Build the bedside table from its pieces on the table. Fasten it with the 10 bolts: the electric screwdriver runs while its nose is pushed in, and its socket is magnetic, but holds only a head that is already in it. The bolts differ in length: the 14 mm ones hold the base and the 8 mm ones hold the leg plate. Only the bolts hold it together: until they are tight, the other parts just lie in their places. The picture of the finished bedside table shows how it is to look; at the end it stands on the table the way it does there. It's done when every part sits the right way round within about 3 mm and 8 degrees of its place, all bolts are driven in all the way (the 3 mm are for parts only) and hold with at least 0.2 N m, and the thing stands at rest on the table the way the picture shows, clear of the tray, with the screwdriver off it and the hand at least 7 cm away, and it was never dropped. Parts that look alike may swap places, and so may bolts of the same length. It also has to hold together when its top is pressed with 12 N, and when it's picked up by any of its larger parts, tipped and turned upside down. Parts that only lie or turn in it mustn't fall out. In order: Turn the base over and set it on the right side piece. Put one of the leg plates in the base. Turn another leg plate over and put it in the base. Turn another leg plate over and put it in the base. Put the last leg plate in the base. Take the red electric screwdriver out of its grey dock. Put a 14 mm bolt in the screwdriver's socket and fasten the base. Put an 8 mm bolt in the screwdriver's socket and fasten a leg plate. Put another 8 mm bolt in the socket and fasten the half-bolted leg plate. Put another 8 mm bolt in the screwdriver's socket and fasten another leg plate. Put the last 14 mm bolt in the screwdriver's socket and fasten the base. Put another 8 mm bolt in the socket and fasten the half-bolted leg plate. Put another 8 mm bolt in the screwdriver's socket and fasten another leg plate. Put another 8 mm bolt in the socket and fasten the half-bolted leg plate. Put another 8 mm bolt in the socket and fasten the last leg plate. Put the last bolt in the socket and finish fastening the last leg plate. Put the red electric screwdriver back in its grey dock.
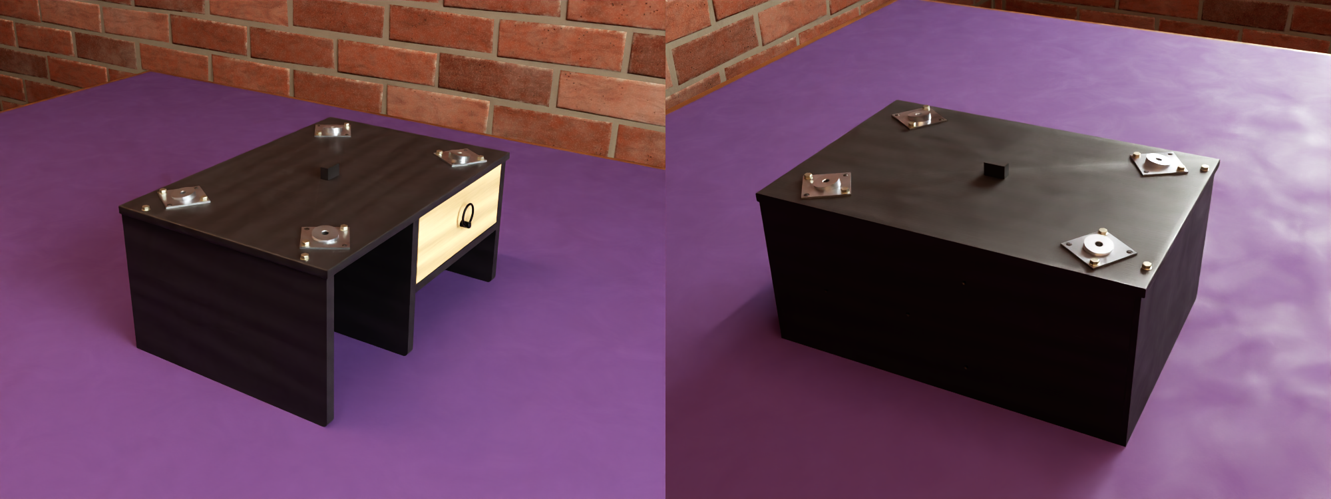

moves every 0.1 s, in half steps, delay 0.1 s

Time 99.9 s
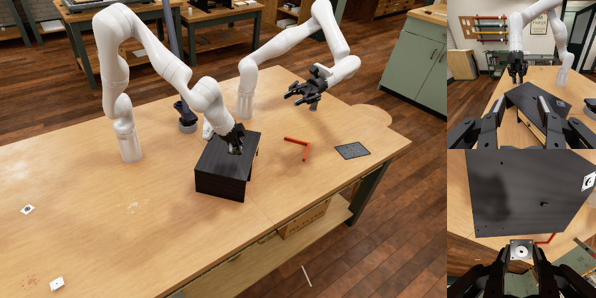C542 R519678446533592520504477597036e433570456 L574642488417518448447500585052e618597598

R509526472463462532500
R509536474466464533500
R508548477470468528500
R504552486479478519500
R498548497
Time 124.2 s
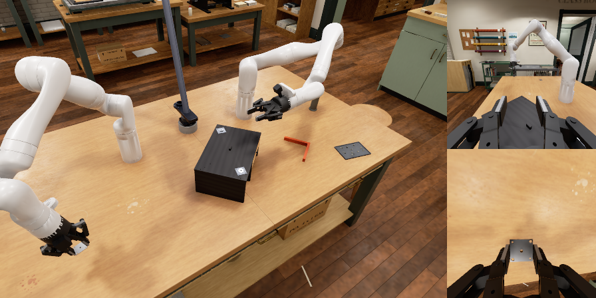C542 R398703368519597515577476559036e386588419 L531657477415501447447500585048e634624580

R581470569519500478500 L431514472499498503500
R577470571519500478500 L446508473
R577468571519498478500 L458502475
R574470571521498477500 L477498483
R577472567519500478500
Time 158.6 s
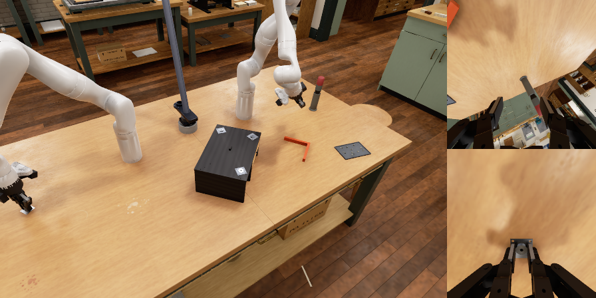C542 R313730419494600502589506454019e352585439 L598687552540567562446462575060e567567549

L568504567504476459500
L566504568504474459500
L567506570504474459500e550540458
L569508569505476460500
L565508567504480463500
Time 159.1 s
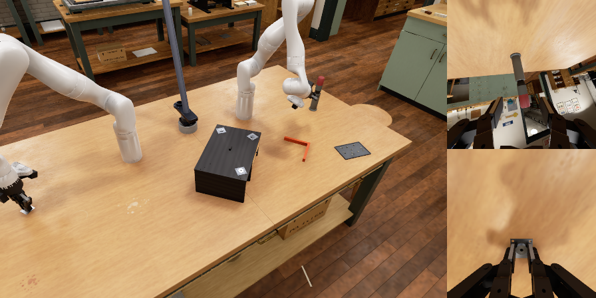C542 R313730419494600502589506454019e352585439 L618689570544548576419485557060e578576539

L556512562505484472500
L543516556504490482500
L532516544501496490500
L518514529
L507508512
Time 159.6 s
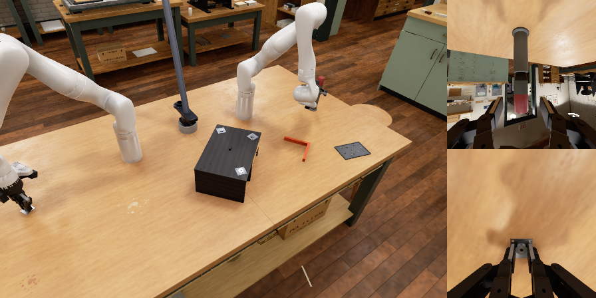C542 R313730419494600502589506454019e352585439 L631693585543537582411499546060e588584536

hold
hold
hold
hold
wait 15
L508508514
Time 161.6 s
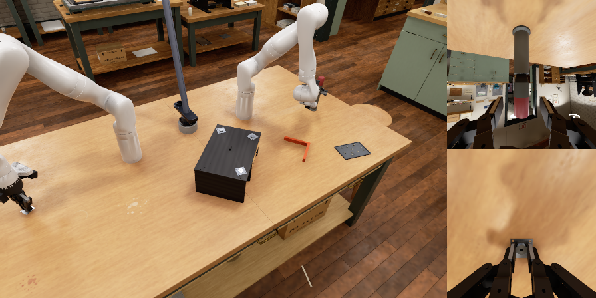C542 R313730419494600502589506454019e352585439 L631693586544537582412499547060e588584536

L518516531
L527524547
L532526553
L527524551
L520518539498500501460
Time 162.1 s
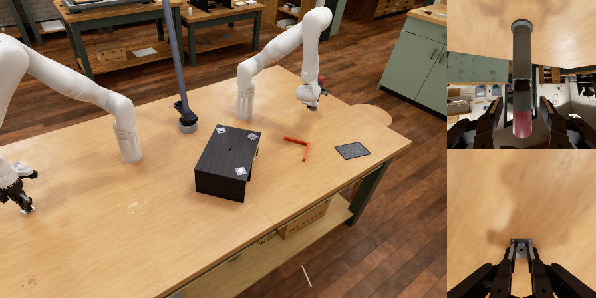C542 R313730419494600502589506454019e352585439 L637699596543537582412499547060e597589538

L513510523498502501460
L507504508499502498460
L500500500499500498460
L502500499500500500490
L502500499500500500490
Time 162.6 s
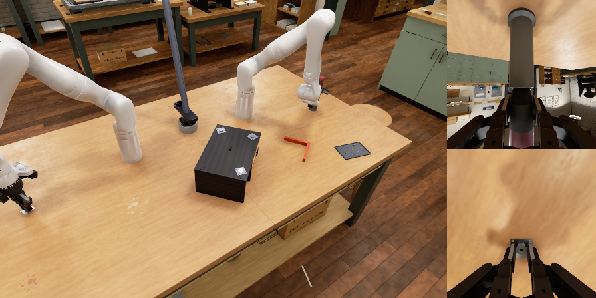C542 R313730419494600502589506454019e352585439 L639701600543538582412499547035e599590540

L502500499500500500490
hold
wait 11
Le489502481
hold
hold
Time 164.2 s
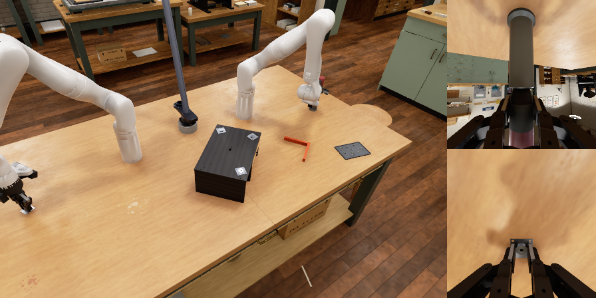C542 R313730419494600502589506454019e352585439 L639701600543538582412499547035e598590538

hold
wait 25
R500490500
R501470502
R504444500499502503500
R519426501
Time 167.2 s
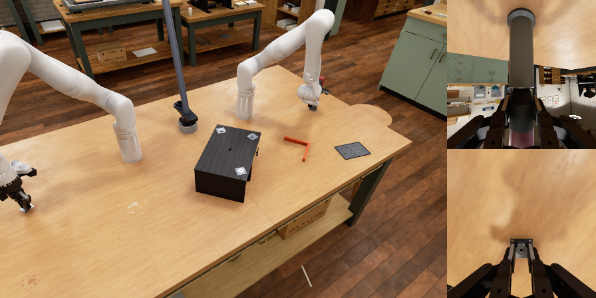C542 R314724419493600501588507454019e355581441 L639701600543538582412499547035e598590538

R540426505502502499500
R561438511502504499500
R582458515502506499500
R594470516500506500500
R598478518500506500500
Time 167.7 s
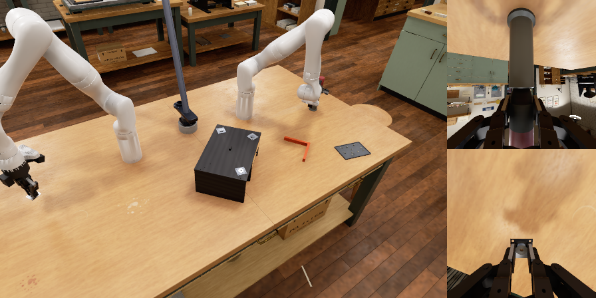C542 R334709422493600502586506450019e372569451 L639701600543538582412499547035e598590538

R599482517500506500500
R599482517502508499500
R599482517502508499500
R599482517500506500500
R599486517500506500500
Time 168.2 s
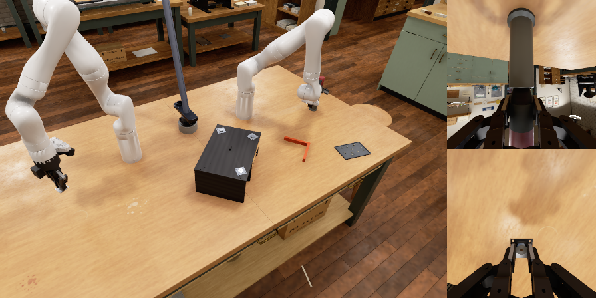C542 R361704427493600502583507444019e389562462 L639701600543538582412499547035e598590538

R598486518502506499500
R593482518502506499500
R589480516501506497500
R588482517501506497500
R586484518500506500500
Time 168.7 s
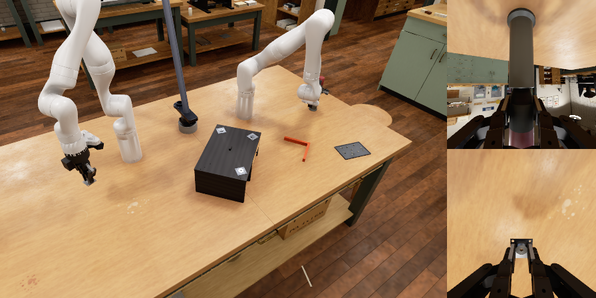C542 R383700432494600503579506440019e397558476 L639701600543538582412499547035e598590538

R585484516500504500500
R585484516500504500500
R586484518502506499500
R586486518502506499500
R587486515501506497500
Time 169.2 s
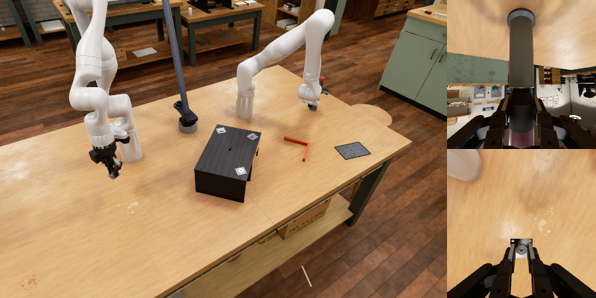C542 R406696437493600503576507436019e399557486 L639701600543538582412499547035e598590538

R589486514499506498500
R589484516499506498500
R591482515502506499500
R596482515502506499500
R598484518502506499500
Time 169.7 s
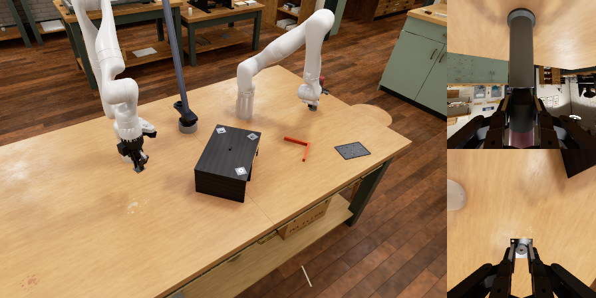C542 R433691442494600503572507431019e400557487 L639701600543538582412499547035e598590538

R599484520499506498500
R599484517501506497500
R599484517502506499500
R599482517502508499500
R600484519500508500500
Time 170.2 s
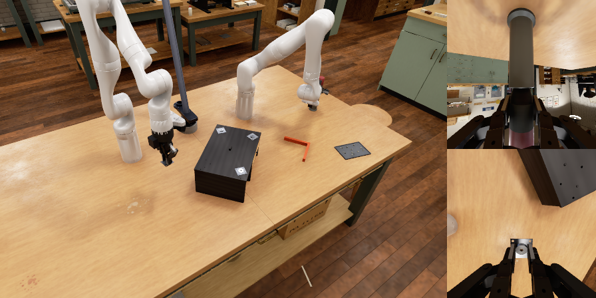C542 R460686447494600504567507426019e408558482 L639701600543538582412499547035e598590538

R600486519500506500500
R599486517500506500500
R594490516502506499500
R584504514502506499500
R569522512499504498500
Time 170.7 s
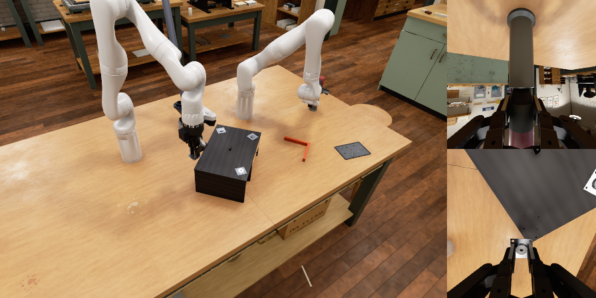C542 R485685452494600504563507423019e422561476 L639701600543538582412499547035e598590538

R538534506499502498500
R514534501
R502522499
hold
hold
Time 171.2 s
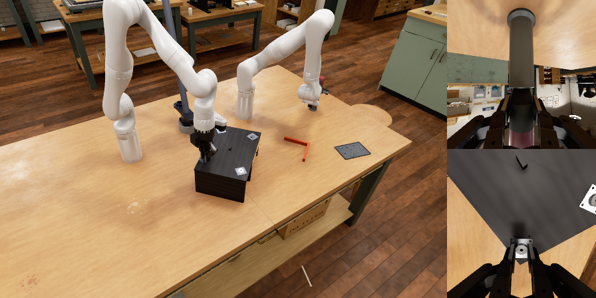C542 R488691452495600504562506422019e429563473 L639701600543538582412499547035e598590538

hold
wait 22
R500502500
R500510500
R500518500
R500520500
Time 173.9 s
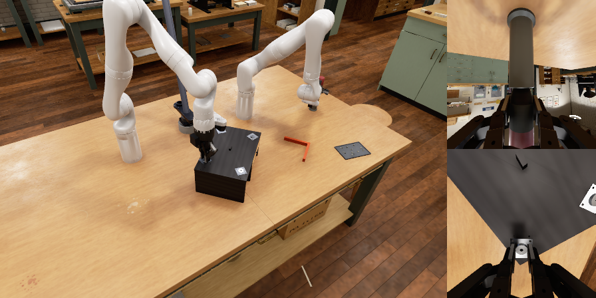C542 R488692452495600504562507422019e430564473 L639701600543538582412499547035e598590538

R500514500
R500508500
R502506499
hold
hold
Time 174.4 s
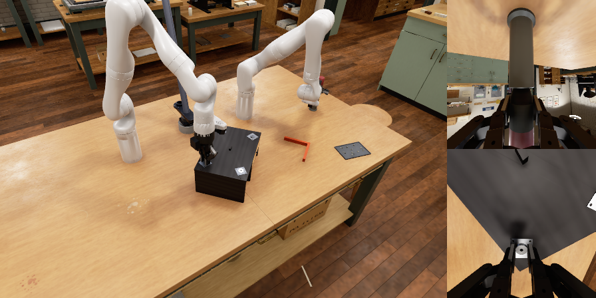C542 R488695452495600504562506422019e431564472 L639701600543538582412499547035e598590538

R500500500
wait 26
R500500500500500500514
R500500500500500500512
hold
hold
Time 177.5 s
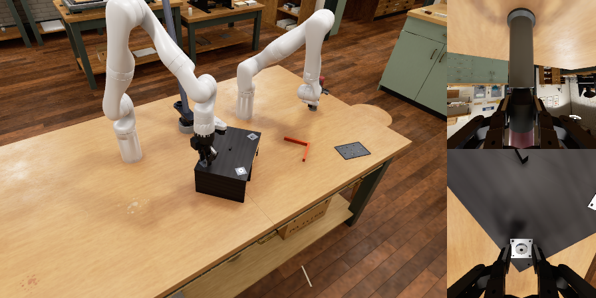C542 R488695452495600504562506422031e431564472 L639701600543538582412499547035e598590538

hold
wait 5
Re507500512
hold
hold
hold
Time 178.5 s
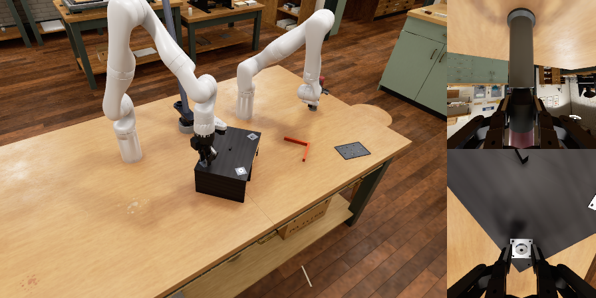C542 R488695452495600504562506422031e432564474 L639701600543538582412499547035e598590538

hold
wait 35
R500484500 L502490499
R500462500500500500529 L502478499
R508436502 L500460500
R515418510502502499500 L496450500
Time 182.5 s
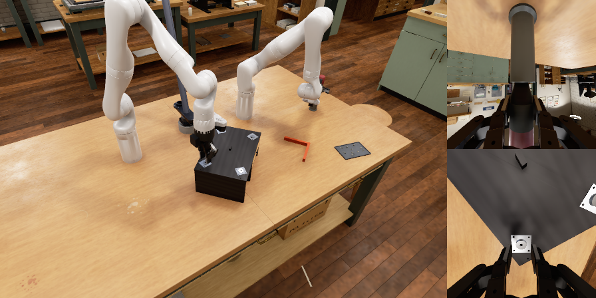C542 R488688452495600504562506422050e428563476 L639697600543538582412499547035e595586540

R531410522504502495500 L498434501
R546414532507504492500 L500422500
R558422541508504491500 L501414502
R565426546508504491500 L503410501
R567430549510504490500 L496414493496496498500
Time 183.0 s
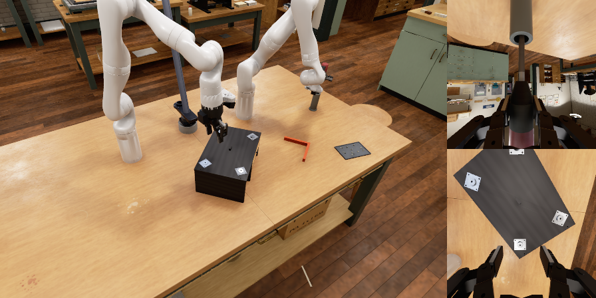C542 R503663462504599510560506420060e423561480 L639674600543538582412499547035e578571552

R567432549509504488500 L486420483494488497500
R568432551509504488500 L472440467487480498500
R569430553510504490500 L461464455480470497500
R568428551510504490500 L450482443475464496500
R570430550509504488500 L444492438472460495500
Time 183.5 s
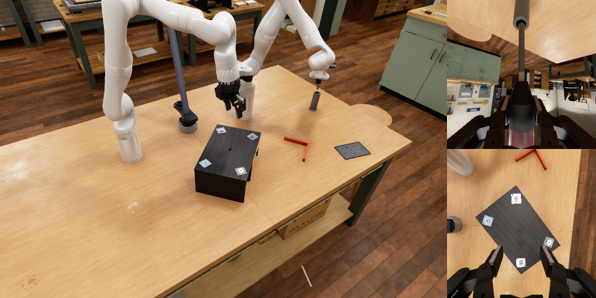C542 R519646474513598517557506418060e427562481 L631662590528550582404508528035e564563561

R571428547509504488500 L440498431470456496500
R571428545509506488500 L436500428469452497500
R570432546509506488500 L436500424466452496500
R571438547509504488500 L435498422466450496500
R557470539507502492500 L433496418467448498500
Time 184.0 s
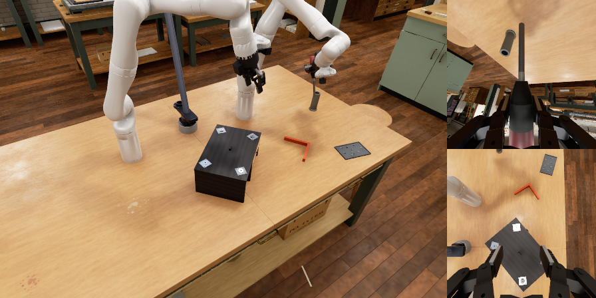C542 R539625488526594524554507416060e436564481 L615659569496574567403513479035e561562562

R538508527 L430496418470446501500
R520524514 L430496418478444506500
L430496418484442509500
L430494418486440512500
R500500500 L430494418487440514500
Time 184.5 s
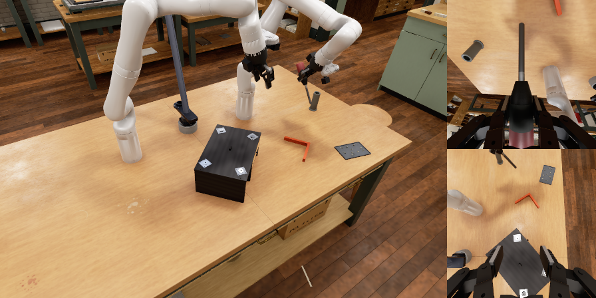C542 R542628491526593525554507416060e439566482 L600657551467583544423503436035e563563561

L432496417487440514500
L431498415487438514500
L430496418490438515500
L433494418491440517500
L432494417494444522500
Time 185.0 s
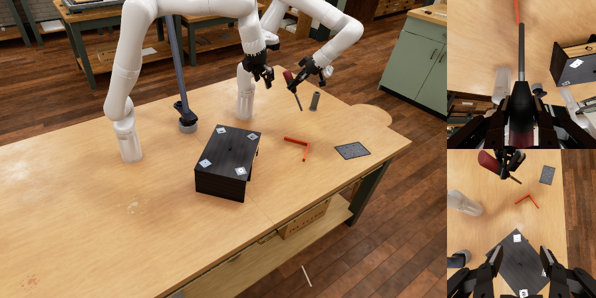C542 R542628491526593525554507416060e439566482 L583656531441580510467488406035e563563561

L429494416498446529500
L429492419501448534500
L430492420503448537500
L432492421503448537500
L434492420503450537500
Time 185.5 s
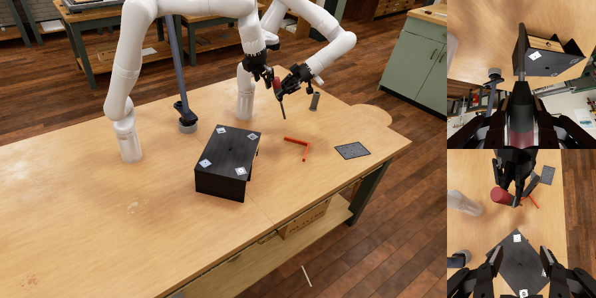C542 R542628491526593525554507416060e439566482 L564655512423560478517486402035e564564559

L439492420502450536500
L441494423504452535500
L453496437503460530500
L465498455503470521500
L481500474502482512500
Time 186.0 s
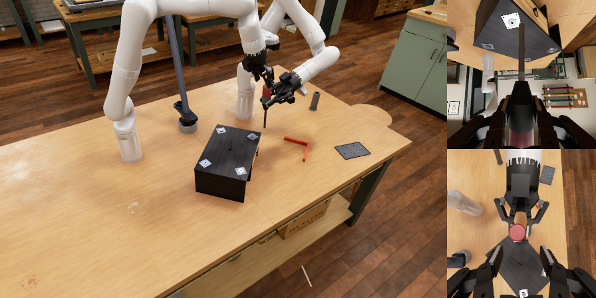C542 R542628491526593525554507416060e439566482 L549655495423539449554498416035e563563558

L491500492501492506500
hold
hold
hold
hold
hold
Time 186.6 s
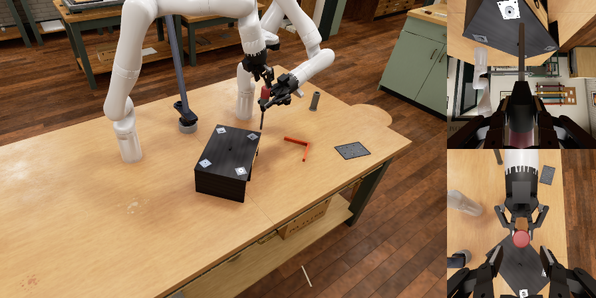C542 R542628491526593525554507416060e439566482 L548655494423538448556499417035e563563558

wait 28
R501502502
R505518504501500497500
R511538507
R515554510
R519558512501502497500
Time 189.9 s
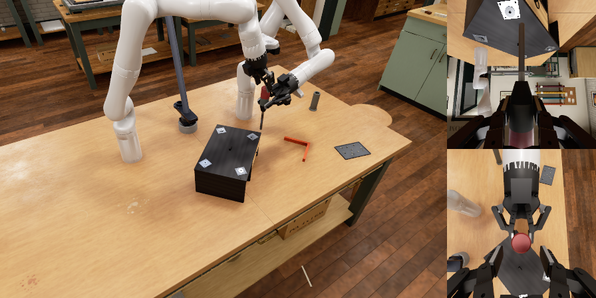C542 R544635492527593525554507416060e439566482 L548655494423537448556499417035e563563558

R516552512
R510536506499500498460
R505516502500500500460
R501506502500500500460
R500500500500500500460
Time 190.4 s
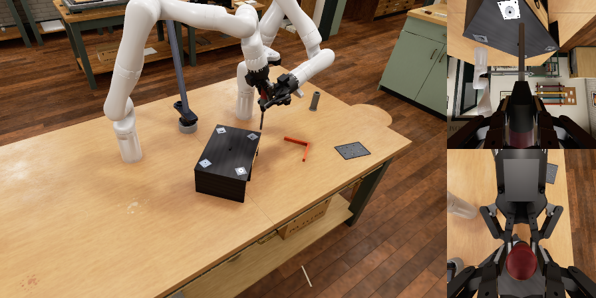C542 R547644494528593525554507416036e441567482 L548655494423538448556499417035e563563558

R500500500500500500490
R500500500500500500490
R500500500500500500490
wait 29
L499500498500500500525
hold
hold
hold
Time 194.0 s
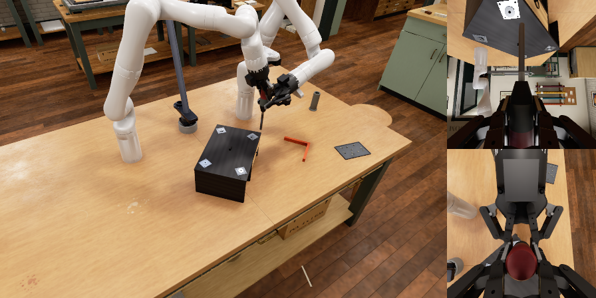C542 R547644494528593526554507416036e441567482 L548655494423537448556499417052e563563558

hold
hold
L505498504
L520492514
L537484525
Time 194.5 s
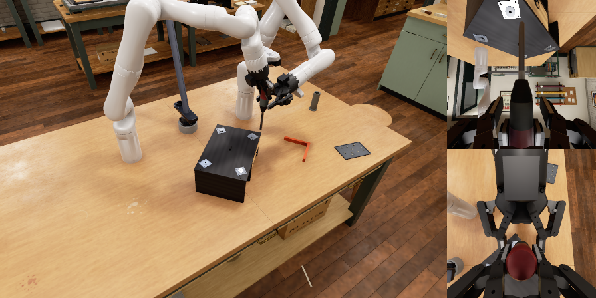C542 R547644494528593525554507416036e441567482 L551654496423538448556499417060e563563558

L556478535499502498500
L572482542496506493500
L586502539489514481500
L593526530482522469500
L595544522479528459500
